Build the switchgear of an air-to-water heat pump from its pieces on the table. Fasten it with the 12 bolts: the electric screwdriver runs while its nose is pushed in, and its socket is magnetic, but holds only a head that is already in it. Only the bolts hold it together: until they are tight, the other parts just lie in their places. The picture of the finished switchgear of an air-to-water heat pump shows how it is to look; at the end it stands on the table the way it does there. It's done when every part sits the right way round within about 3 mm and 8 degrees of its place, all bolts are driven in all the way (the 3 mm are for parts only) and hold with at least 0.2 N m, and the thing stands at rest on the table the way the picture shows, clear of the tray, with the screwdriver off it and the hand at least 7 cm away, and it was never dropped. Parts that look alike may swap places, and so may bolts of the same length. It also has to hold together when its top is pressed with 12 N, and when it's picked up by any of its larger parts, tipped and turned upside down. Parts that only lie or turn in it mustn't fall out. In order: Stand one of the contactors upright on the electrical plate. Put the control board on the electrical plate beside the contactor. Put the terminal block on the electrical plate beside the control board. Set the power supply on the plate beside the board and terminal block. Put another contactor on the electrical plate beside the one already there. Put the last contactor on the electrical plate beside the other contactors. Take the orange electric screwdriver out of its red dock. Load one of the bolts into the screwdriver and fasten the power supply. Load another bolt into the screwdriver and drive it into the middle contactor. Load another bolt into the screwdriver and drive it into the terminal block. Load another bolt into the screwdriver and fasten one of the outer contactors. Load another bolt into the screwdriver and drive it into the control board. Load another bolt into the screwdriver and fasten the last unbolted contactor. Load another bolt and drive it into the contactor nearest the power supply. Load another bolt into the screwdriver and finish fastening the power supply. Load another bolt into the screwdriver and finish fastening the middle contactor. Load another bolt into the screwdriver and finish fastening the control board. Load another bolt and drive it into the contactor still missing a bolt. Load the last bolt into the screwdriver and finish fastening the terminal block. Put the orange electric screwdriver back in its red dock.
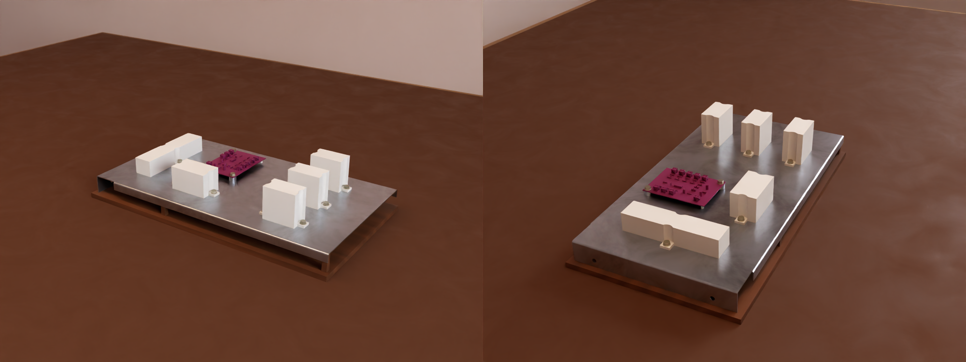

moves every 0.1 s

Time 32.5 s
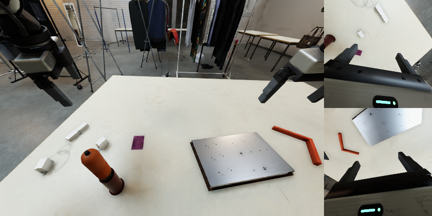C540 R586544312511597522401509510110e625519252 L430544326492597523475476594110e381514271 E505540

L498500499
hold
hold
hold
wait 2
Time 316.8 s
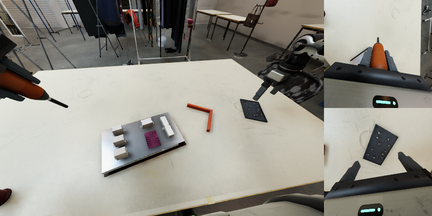C546 R621583350500600500593500536110e619521278 L430536299480587545538465585034e377519253 E492546

L552497498492503497500e526462535
L551496498492502497500e529459528
L550496497491502497500e531458522
L551495497491502497500e534458516
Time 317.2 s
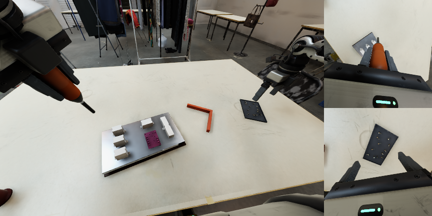C546 R621584350500600500593500536110e619522278 L452535298485593533540475588034e389502267 E492546

L551494496492502496500e537462514
L551494495492502496500
L550494495492502496500e539482521
L550495496492502496500
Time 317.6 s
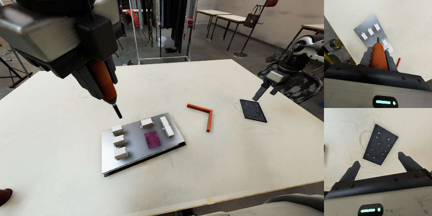C546 R621584350500600500593500536110e619522278 L474533296490597522541484590034e407490275 E492546

L551495497492502496500
L551495497491502496500
L551495498491502496500
L551495498492502496500e543497512
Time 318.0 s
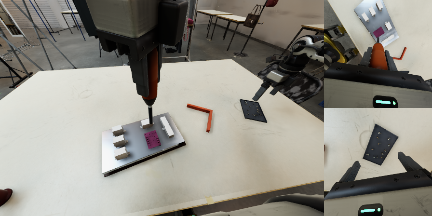C546 R621584350500600500593500536110e619522278 L497531295496600509543494590034e426487283 E492546

L549496499493502496500
L543499500495502497500
L535503502496501498500
L524506504
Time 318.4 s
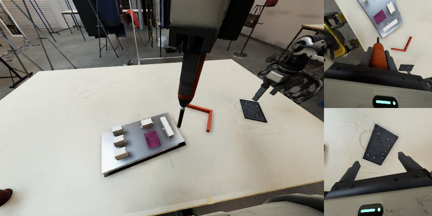C546 R621584350500600500593500536110e619522278 L514532295499600501545500590034e443488287 E492546

L514507506499500499500
L507504504
L503501502
hold
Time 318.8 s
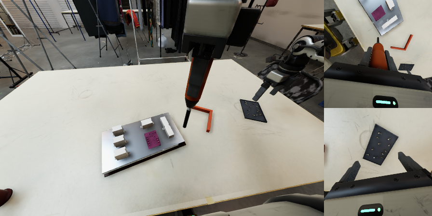C546 R621584350500600500593500536110e619522278 L517534297499600500545500589034e447489288 E492546

hold
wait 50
R500500500500500500460
R501501500500496500460
R501503501500490500460
